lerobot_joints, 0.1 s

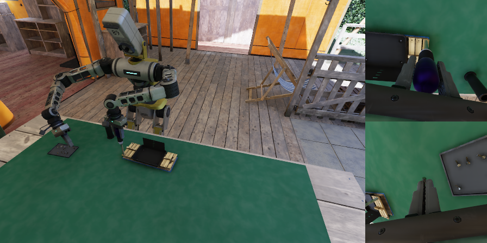R joints 69 54 -87 82 -73 52 23, 514 -227 72, 17 51 -84, -5 -85 -53, 2. L joints 100 26 -105 95 -82 79 58, 451 81 179, 1 0 -100, -16 -99 0, 35. Torso joints 403. Base. Camera 1111 638 852, -78 -23 -59, -30 95 2
{"right_j1.pos": 69.2, "right_j2.pos": 54.1, "right_j3.pos": -87.5, "right_j4.pos": 82.2, "right_j5.pos": -73.1, "right_j6.pos": 52.4, "right_j7.pos": 22.6, "right_grip.pos": 2, "left_j1.pos": 100.1, "left_j2.pos": 25.9, "left_j3.pos": -104.7, "left_j4.pos": 95.2, "left_j5.pos": -82.1, "left_j6.pos": 78.8, "left_j7.pos": 58.0, "left_grip.pos": 31, "t1.pos": 402.7, "forward.pos": 0.0, "left.pos": 0.0, "turn_left.pos": 0.0}

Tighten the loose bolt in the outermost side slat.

{"right_j1.pos": 65.7, "right_j2.pos": 54.1, "right_j3.pos": -84.2, "right_j4.pos": 84.0, "right_j5.pos": -71.4, "right_j6.pos": 49.8, "right_j7.pos": 4.4, "right_grip.pos": 0, "left_j1.pos": 99.7, "left_j2.pos": 25.9, "left_j3.pos": -105.0, "left_j4.pos": 95.2, "left_j5.pos": -82.6, "left_j6.pos": 78.3, "left_j7.pos": 58.0, "left_grip.pos": 0, "t1.pos": 402.4, "forward.pos": -0.1, "left.pos": 0.0, "turn_left.pos": 0.0}
